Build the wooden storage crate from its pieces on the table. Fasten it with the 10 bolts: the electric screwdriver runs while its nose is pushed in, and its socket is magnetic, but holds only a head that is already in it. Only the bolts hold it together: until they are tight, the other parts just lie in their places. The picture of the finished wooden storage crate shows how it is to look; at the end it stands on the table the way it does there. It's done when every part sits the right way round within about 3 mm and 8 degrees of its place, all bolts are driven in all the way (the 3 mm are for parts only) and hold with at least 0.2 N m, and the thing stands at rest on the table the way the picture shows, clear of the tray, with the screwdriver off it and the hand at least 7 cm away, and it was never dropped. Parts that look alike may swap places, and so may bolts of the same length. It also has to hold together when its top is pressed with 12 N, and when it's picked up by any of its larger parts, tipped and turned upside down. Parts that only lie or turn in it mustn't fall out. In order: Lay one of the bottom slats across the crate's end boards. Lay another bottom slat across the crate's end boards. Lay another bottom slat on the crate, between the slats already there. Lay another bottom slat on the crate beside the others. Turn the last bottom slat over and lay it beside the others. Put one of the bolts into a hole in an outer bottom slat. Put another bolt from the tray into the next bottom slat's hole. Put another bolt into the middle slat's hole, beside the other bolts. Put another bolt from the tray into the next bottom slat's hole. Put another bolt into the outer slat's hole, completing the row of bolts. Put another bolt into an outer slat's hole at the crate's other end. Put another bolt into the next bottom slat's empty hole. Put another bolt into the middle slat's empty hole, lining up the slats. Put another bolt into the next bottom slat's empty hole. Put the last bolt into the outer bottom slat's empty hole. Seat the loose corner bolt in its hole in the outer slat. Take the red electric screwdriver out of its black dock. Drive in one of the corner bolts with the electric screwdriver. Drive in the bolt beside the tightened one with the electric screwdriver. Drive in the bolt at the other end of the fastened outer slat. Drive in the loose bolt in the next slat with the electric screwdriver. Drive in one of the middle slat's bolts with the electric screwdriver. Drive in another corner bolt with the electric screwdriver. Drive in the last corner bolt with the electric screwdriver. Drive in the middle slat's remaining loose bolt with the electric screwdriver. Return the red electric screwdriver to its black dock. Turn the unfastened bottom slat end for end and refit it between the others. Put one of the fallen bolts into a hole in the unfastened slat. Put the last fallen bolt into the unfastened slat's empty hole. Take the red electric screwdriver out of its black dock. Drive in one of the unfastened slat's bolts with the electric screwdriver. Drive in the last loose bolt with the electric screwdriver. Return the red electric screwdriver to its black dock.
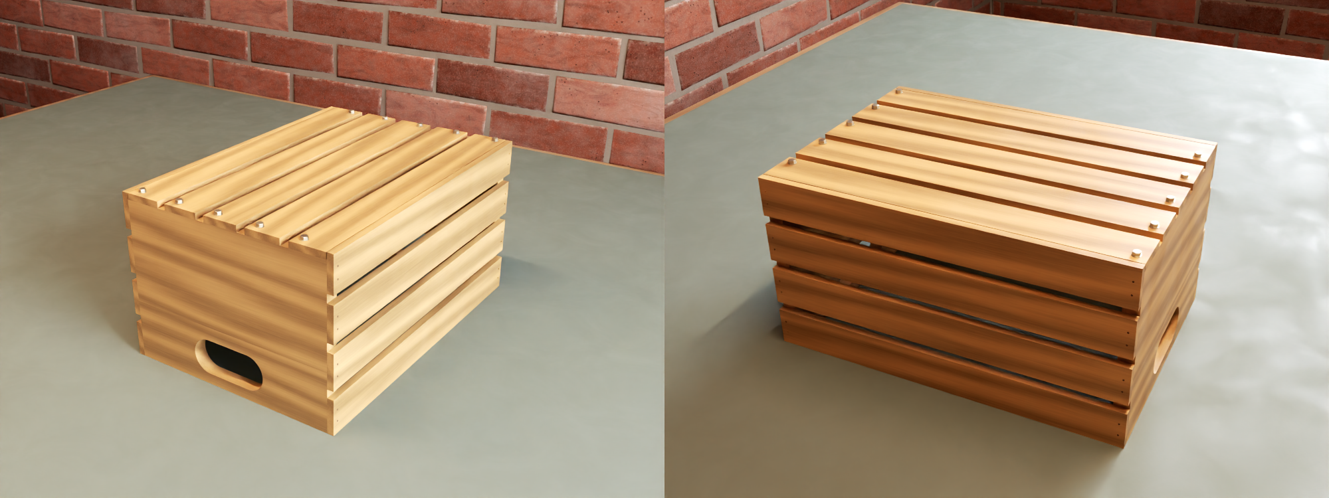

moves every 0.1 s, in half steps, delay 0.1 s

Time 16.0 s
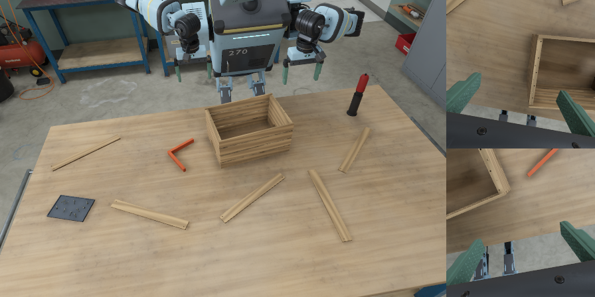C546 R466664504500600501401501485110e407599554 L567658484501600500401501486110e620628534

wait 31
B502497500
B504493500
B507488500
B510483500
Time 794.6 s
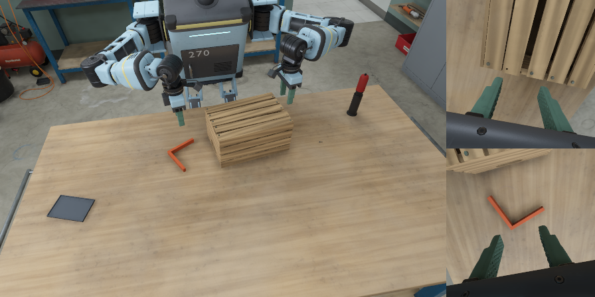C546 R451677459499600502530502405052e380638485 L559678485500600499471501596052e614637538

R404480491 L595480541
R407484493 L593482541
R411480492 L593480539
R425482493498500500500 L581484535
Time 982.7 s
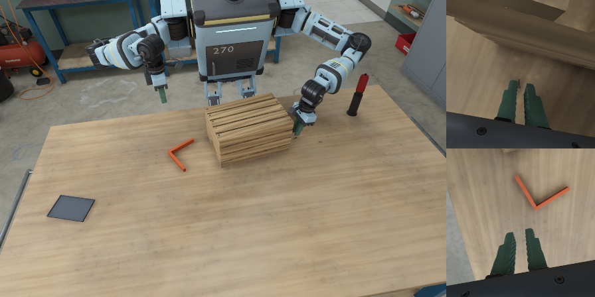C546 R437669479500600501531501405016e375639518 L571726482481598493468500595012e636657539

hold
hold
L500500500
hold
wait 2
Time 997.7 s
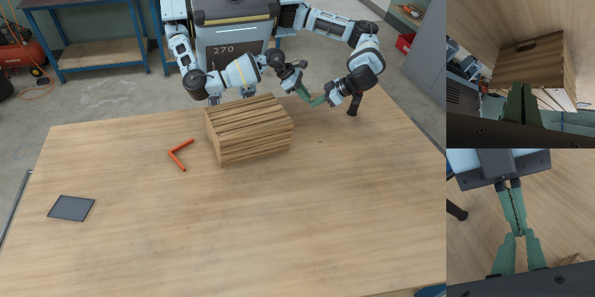C546 R579678484565571474464500407016e469661490 L582686483435571527462500408002e641644542

R512512497
R510510499
R506506499
R502504498
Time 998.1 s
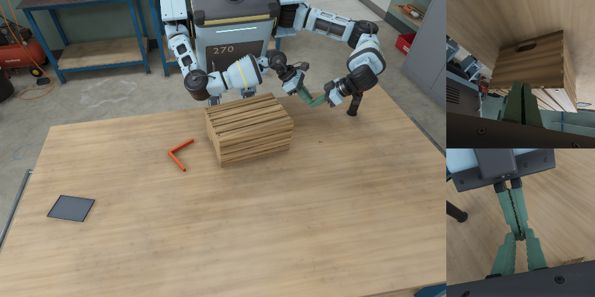C546 R582680484566571474464500407016e471662491 L582686483435571527462500408002e641644542

R502502498
hold
hold
R500500500500502500484
hold
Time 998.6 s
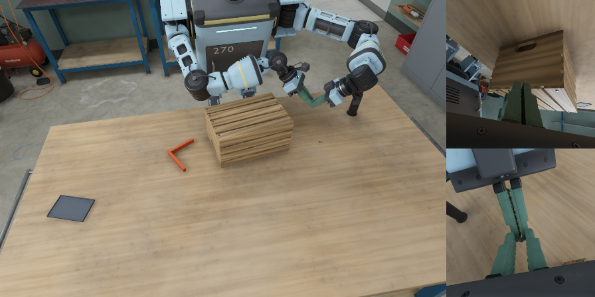C546 R582681483566571474464500407016e471662491 L582686483435571527462500408002e641644542

hold
hold
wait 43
L500500500500500500515
L500500500500500500514
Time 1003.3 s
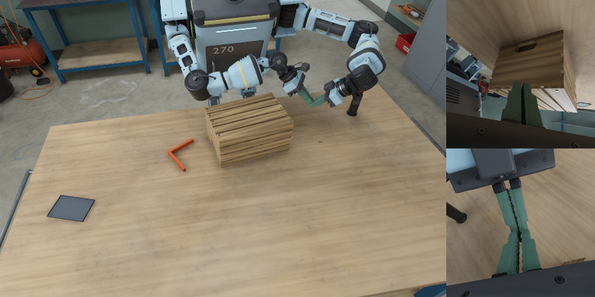C546 R582681483566571474463500407006e471663491 L582686483435571527462500408002e641644542

hold
hold
R494496501 L506496497
R480488502e483488490 L519486492498502498500
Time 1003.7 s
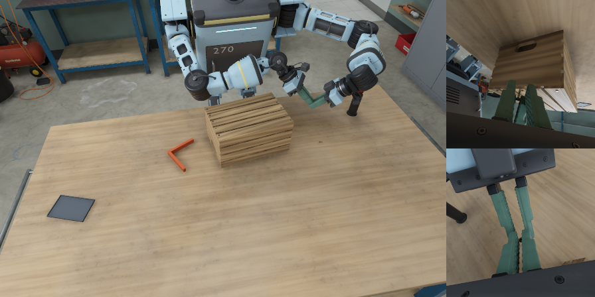C546 R582681483566571474463500407006e471663491 L582686483435571527462500408016e641644542

R458482501500500504500 L531486488493506491500
R431490492503498508500 L535510486485516478500
R409500480505500511500 L533534488478524468500
R400504473506500513500 L529544487474528465500
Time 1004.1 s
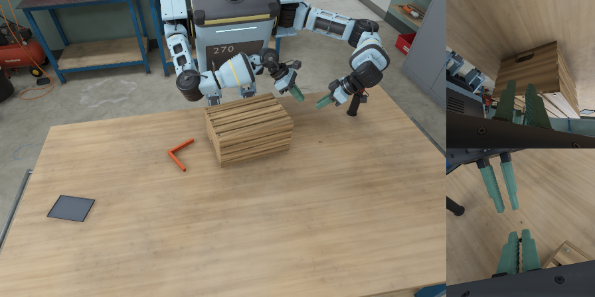C546 R570678482563573475463500407006e464661488 L589686480446580526454497411016e640642540

R400504473506500513500 L527546487474528465496e497490494
R400504473506500513500 L527546489474528465500
R400506473506500513500 L529544489474528465500
R400506473506500513500e419486497 L529544487474528465500
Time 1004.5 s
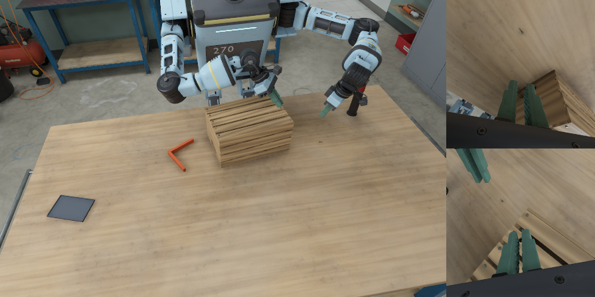C546 R548679477556580478463500407006e446660486 L595696477474595517435496424012e640641539

R398506474506500513500 L526540485474526467500
R398504474506500513500 L521532490479520474500
R398504474506500513500 L513520492486512482500
R398506474506500515500 L506510497493506491500
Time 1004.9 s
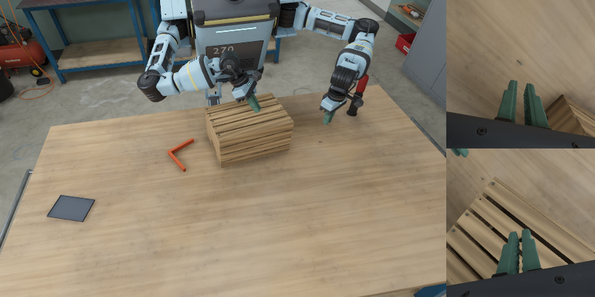C546 R526680471548586481463500407006e428658486 L600704475498600502422500437012e640642540

R398506476506500515500
R400504475506500513500
R403504477506500513500e432480524 L500500500
R407506477506500513500
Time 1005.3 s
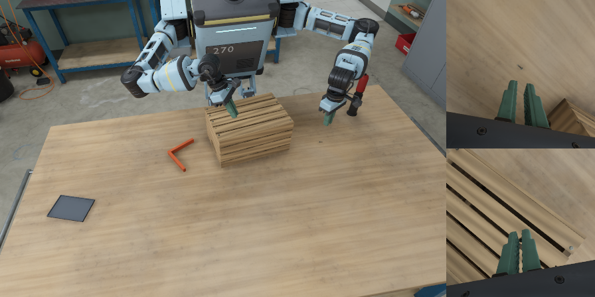C546 R503681465539591485463500407006e412655490 L600705474500600500421500439012e640642540

R419510479505500511500
R446518486
R471524493502500504500
R488526497
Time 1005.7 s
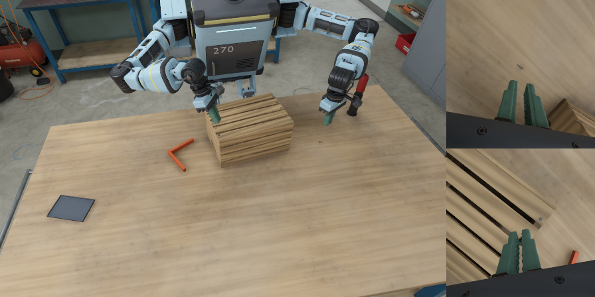C546 R488684462533594488463501407006e401653496 L600705474500600500421500439012e640642540

R498524500
R500514500
hold
hold
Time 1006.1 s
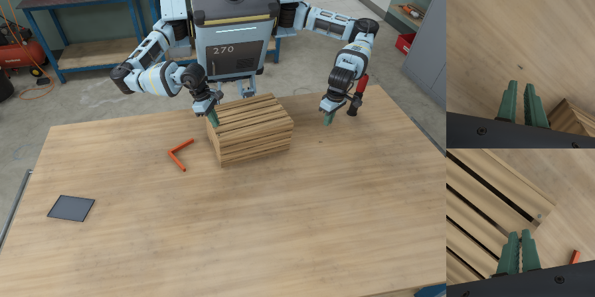C546 R488688461532594488463501407006e400655497 L601705474500600500421500439012e640642540

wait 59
R500502500
R500504498
hold
R500504500
R500504500
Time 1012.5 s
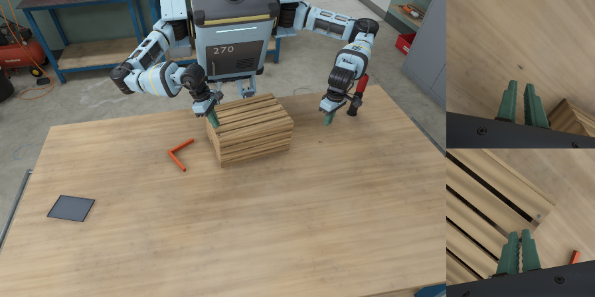C546 R488689461532594488463501407006e400655497 L600705474500600500421500439012e640642540

R500504500
R500504500
hold
R500502500
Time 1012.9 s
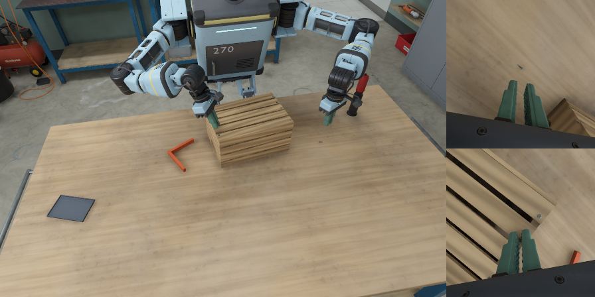C546 R488689461532594488463501407006e400655497 L601705474500600500421500439012e640642540

R500502500
hold
hold
hold
R500500500
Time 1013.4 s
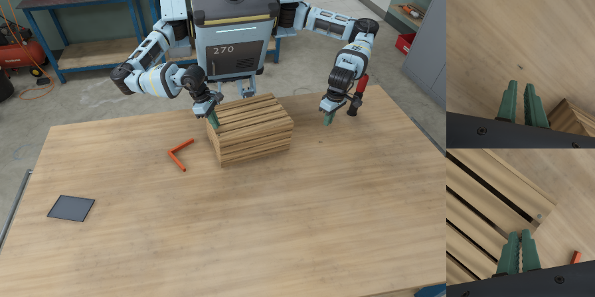C546 R488690461532594488463501407006e400655497 L600705474500600500421500439012e640642540

hold
hold
R500502500
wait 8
R500502500
hold
R500502500
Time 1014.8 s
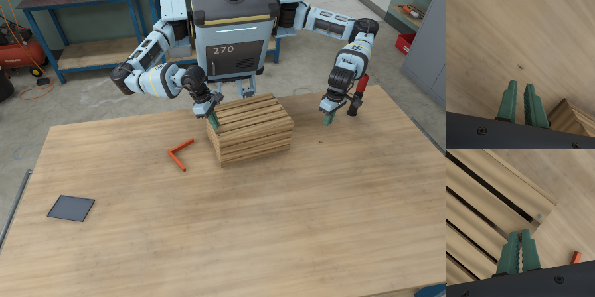C546 R488690461532594488463501407006e400656497 L600705474500600500421500439012e640642540

hold
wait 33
R500500500500500500514
R500500500500500500510
hold
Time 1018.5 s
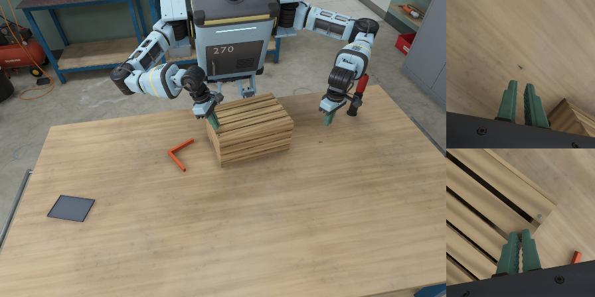C546 R488690461532594488463501407006e400656497 L600705474500600500421500439012e640642540

hold
R500494500 L500504500500494500500
R500478500 L502510502500482500500
R500460500 L502518502500468500500
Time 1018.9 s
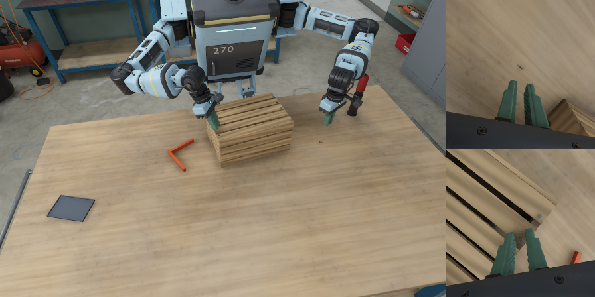C546 R488690461532594488463501407016e400656497 L601705474500600500422500437012e640642540

R500444500 L502526502500458500500
R500442500 L502528502500452500500e498506498
R500456500 L502528502500450500500
R500474500 L502528502500450500500
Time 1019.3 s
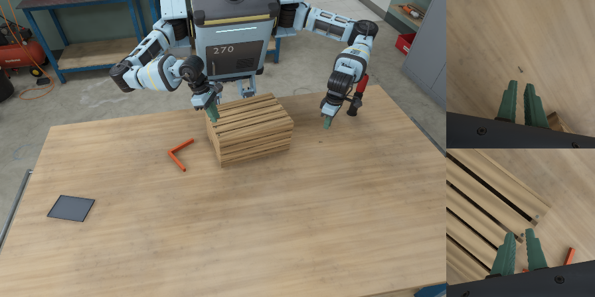C546 R488679461532594488463501407016e401651495 L601710475500600501444501417012e640644540

R500488500 L502530504500450500500
L504528502500450500500
L504530502500450500500
L502532502500452500500e498510498
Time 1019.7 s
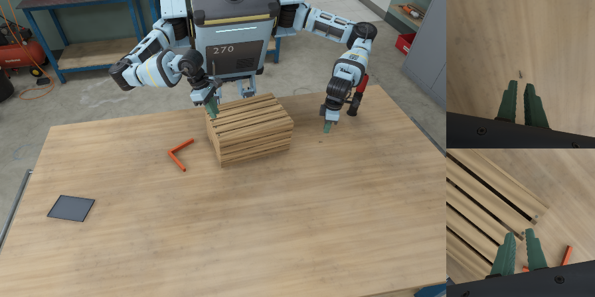C546 R487675461532594488463501407016e401649495 L602716475500600501480501402012e640647541

L502538502500456500500
L502540502500466500500
L500538502500482500500
L500530500500494500500
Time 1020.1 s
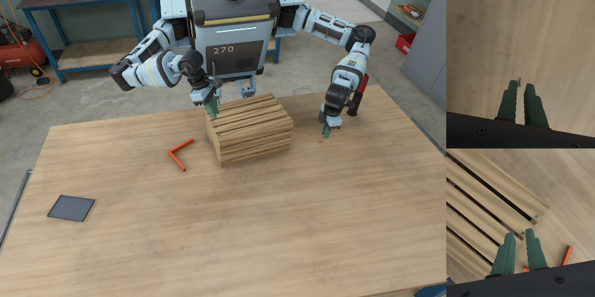C546 R487675461532594488463501407016e401649495 L602725476499600501512501401012e639650540

L500514500
hold
hold
L500500500
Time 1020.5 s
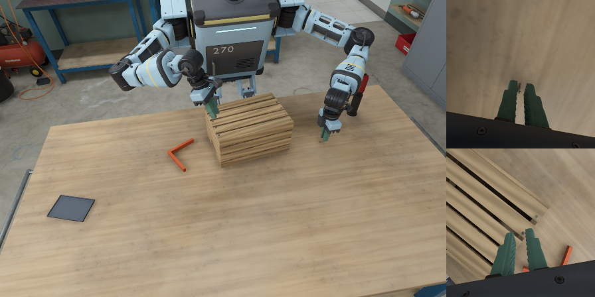C546 R487675461532594488463501407016e401649495 L602728476499600501515501401012e638652540

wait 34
L500502500
L500512500500498500500
L498526500500496500500
L498524500
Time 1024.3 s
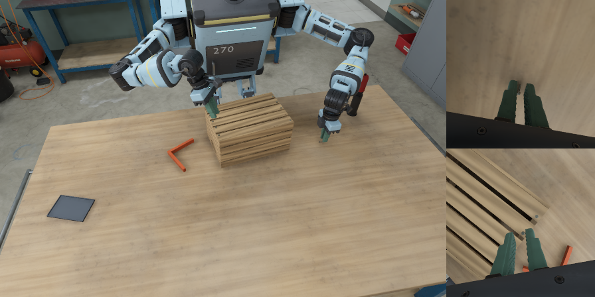C546 R487675461532594488463501407016e401649495 L602730476499600501516501401012e638652540

L500514500
L502506500
hold
L500502500
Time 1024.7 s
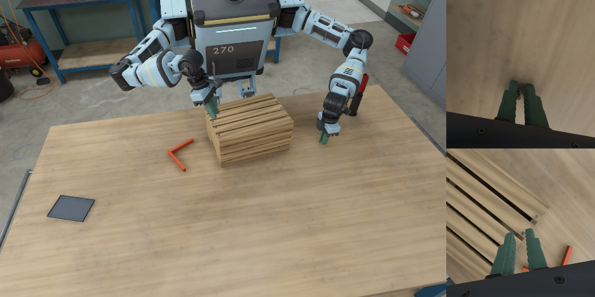C546 R487675461532594488463501407016e401649495 L602733476499600501517501401012e638654540

L500502500500500500488
hold
hold
hold
hold
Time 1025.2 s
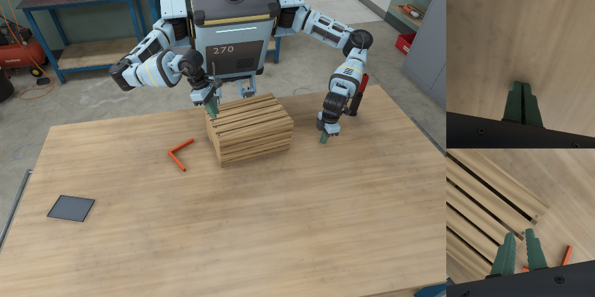C546 R487675461532594488463501407016e401649495 L602733476499600501517501401002e638654540

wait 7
R506500501500498500500 L500496500
R521500504500494498500 L500476502
R541500507499490494500 L496452502497498506500e514474513
R566500514501482490500 L481430508492492521500
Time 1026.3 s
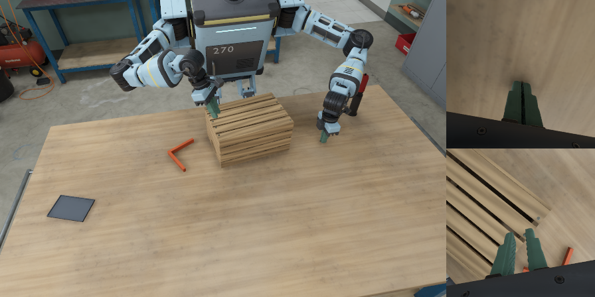C546 R489675462533594489465501406016e403650494 L602731476500600501517501401002e638653540

R585498520501476488500e550508476 L467416514490486533500
R595498521500474486500 L460412517487484542500
R599496521500472486500 L456412517485482546500
R601498522500472484500 L456412519485480548500
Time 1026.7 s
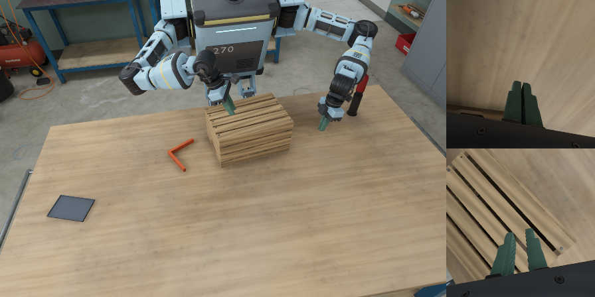C546 R507675465542591496481504402016e413652489 L596714479478597492526498403002e644647550

R601498522500472484500 L456414519485482548500
R601496522500472486500 L458416517483482546500
R599496523500472486500e575506489 L463420514485484542500
R599498521500472484500 L473438509490488531500
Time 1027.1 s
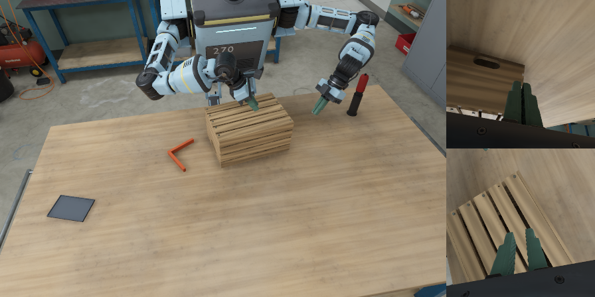C546 R529674471552585507504505400016e430655485 L586695483449582475540498409002e650643565

R599498519500472484500 L482460504494492521500
R599498521500472486500 L492484503497496510500
R599496521500474484500 L498496500
R597498521500474484500
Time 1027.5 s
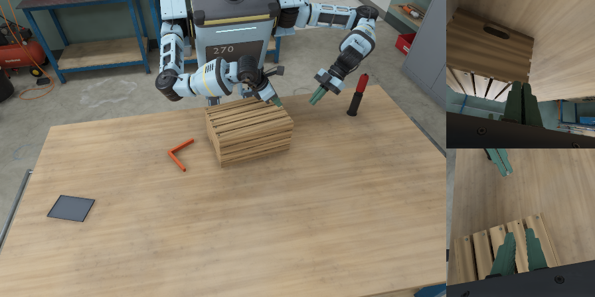C546 R551674475558579519526504404016e448656484 L582685484438571467547500412002e651641571

R593500523500474486500 L500500500
R585506524501478488500e581494519
R573514524501484490500
R550520516499492494500
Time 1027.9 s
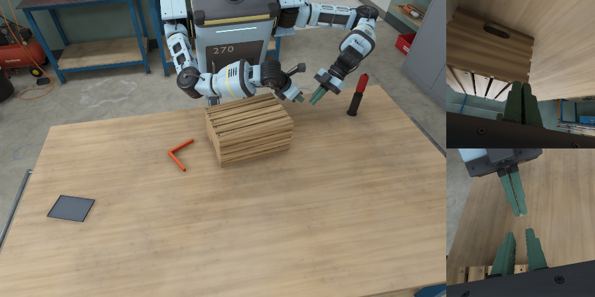C546 R571674481561572532545502411016e468656488 L582685484438571467547500412002e651641571

R529522511
R513512505
R504504502500500500500
R500500500
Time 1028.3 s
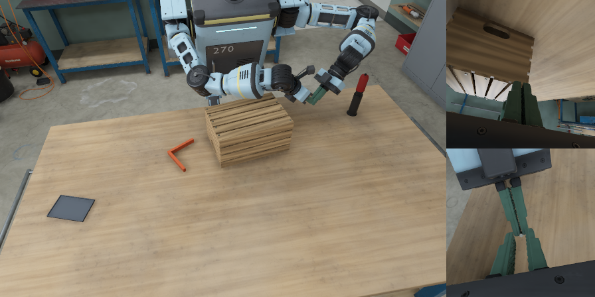C546 R579678483562571534548500412016e475657491 L582685484438571467547500412002e651641571

hold
hold
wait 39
R504506504
R511514507
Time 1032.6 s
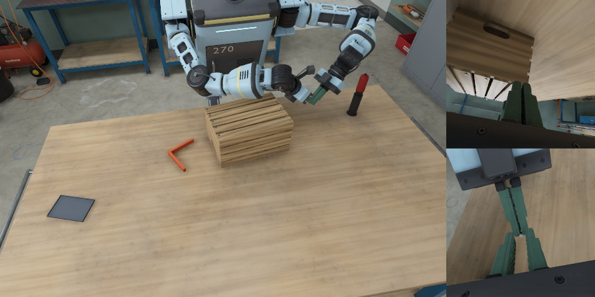C546 R579678483562571534548500412016e475657491 L582685484438571467547500412002e651641571

R513514507
hold
R502502502
R502502502
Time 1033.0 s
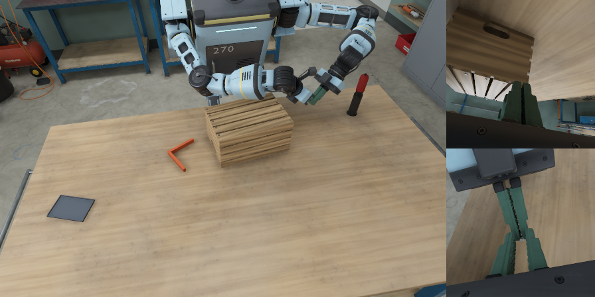C546 R581680484562571534548500412016e476658492 L582685484438571467547500412002e651641571

R502504502
hold
hold
R500500500500500500484
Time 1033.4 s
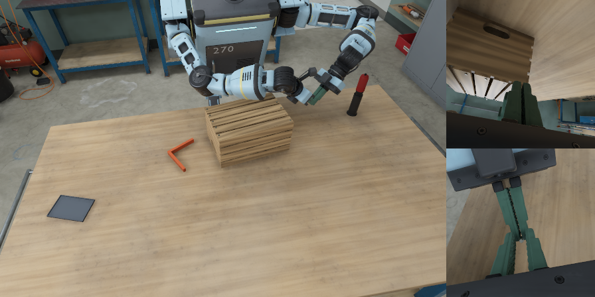C546 R581681485562571534548500412016e477659492 L582685484438571467547500412002e651641571

hold
hold
hold
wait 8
L500500500500500502514
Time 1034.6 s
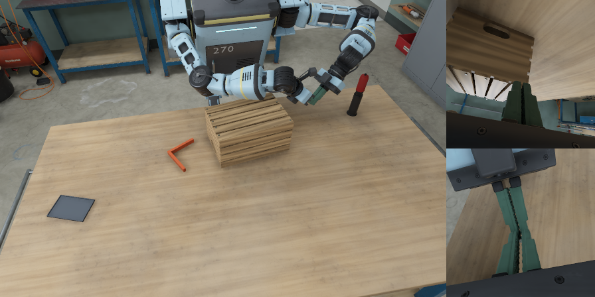C546 R581681485562571534548500412006e477659492 L582685484438571467547500412002e651641571

hold
hold
hold
R496496498 L504496504
R483486494498500504500 L517484510500500498500
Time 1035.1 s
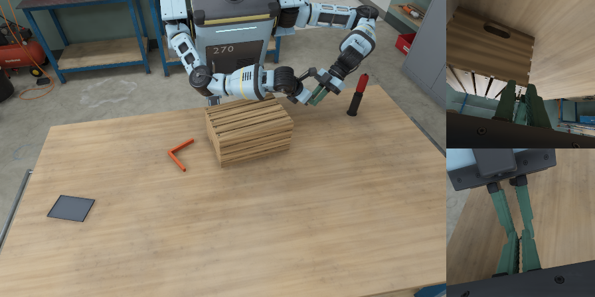C546 R581681485562571534548500412006e477659492 L582685484437570467547500412016e651641571

R468482488493500511500 L537472522503500494500
R456492487485500526500 L561472539508500483500
R448504490480500539500 L580476551513500474500
R447508492477500543500e501444488 L589480558518500468500
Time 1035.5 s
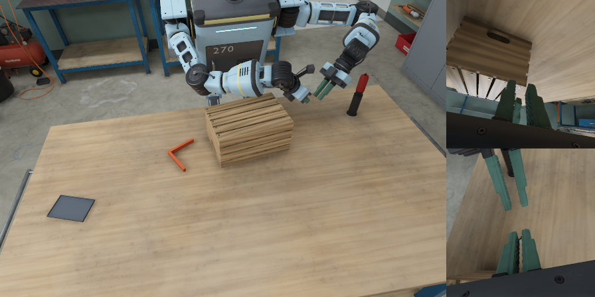C546 R575678483554578530548500412006e474654490 L590680489442575469547500412016e652638577

R445510490477500543500 L592482562520500465500
R445510490479500543500 L594482562520500465500
R451514494481500541500 L596484559520500463500
R467520496485498528500 L596482559520500463500
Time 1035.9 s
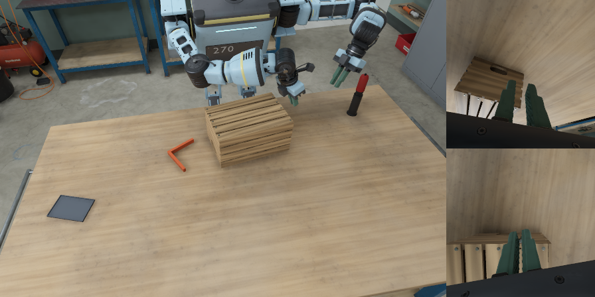C546 R563681481526595515548501412006e474644488 L610676503462590480547500412016e652633587

R481526496492498515500 L596480559520500465500
R492528499497500506500 L591480558518500466500
R498524500 L580482551517500470500e498500520
L559488539513500476500
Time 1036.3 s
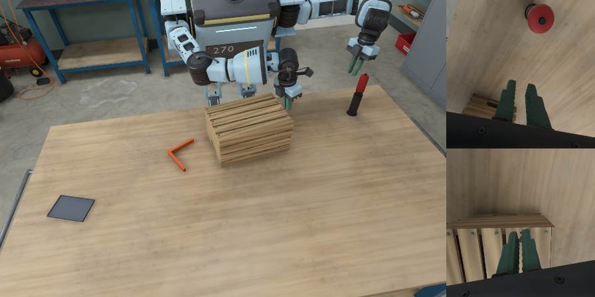C546 R558686480512599508548501412006e476643488 L631671516487599493547500412016e651631594

R500504500 L537492524508500485500
L517496510
L506500501502500498500
hold
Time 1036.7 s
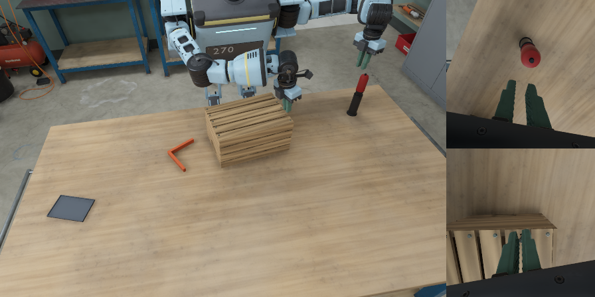C546 R558688480512599507548501412006e476644488 L640669522499600500547500412016e651631596

hold
hold
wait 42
R500502500
R500508500
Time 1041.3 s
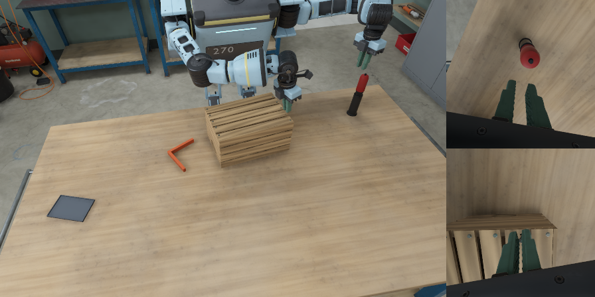C546 R558688480512599507548501412006e475644488 L640669522499600500547500412016e651631596

R498510502
R498508500
R500504500
R500504500
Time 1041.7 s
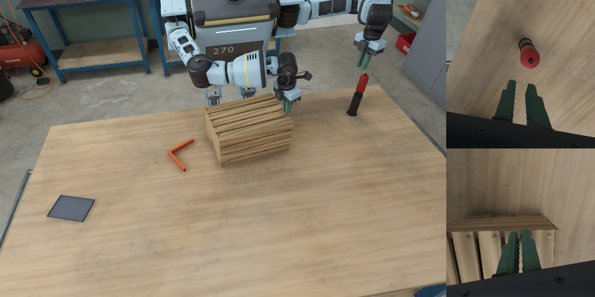C546 R558689480512599507548501412006e475645488 L640669522499600500547500412016e651631596

hold
R500504500
hold
R500504500
